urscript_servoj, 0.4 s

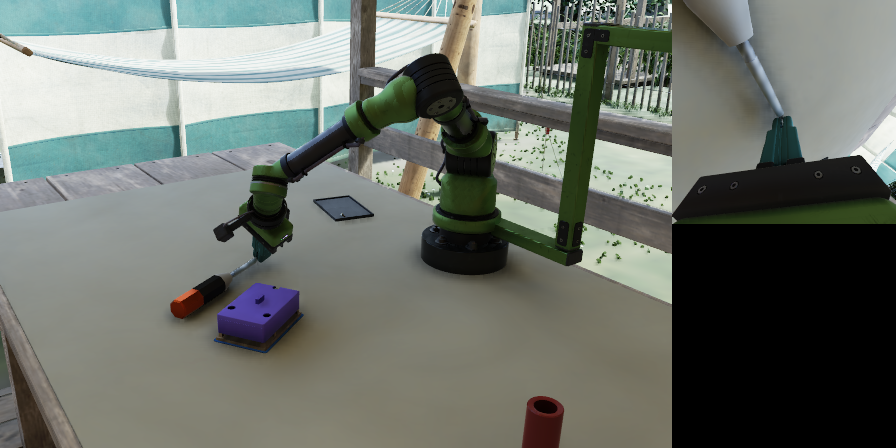R joints -36 56 -59 110 3 49 129, 355 -180 30, -20 -54 -82, 30 -83 47, 2. Camera 923 905 548, -53 -77 -35, -83 56 1
servoj([-0.6246, 0.9725, -1.0334, 1.9124, 0.0549, 0.8502, 2.2509])
rq_move(250)

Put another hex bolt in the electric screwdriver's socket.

servoj([-0.6256, 1.0139, -1.0325, 1.8696, 0.0201, 0.9142, 2.2462])
rq_move(247)
